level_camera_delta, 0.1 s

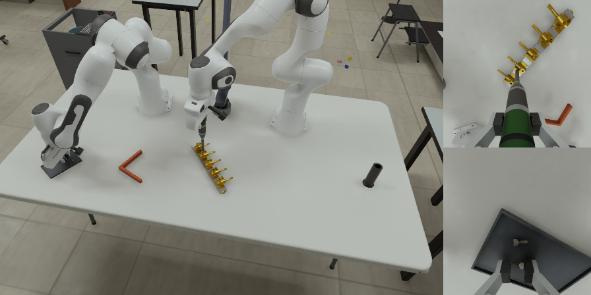R -681 1054 945, 0 100 0, -24 0 -97, 16. L -66 861 978, 0 100 0, -39 0 -92, 31. Camera 1075, 1 72 70, 100 -2 0

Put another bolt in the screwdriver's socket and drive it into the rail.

R500502500500500500484 L500499500500500500469
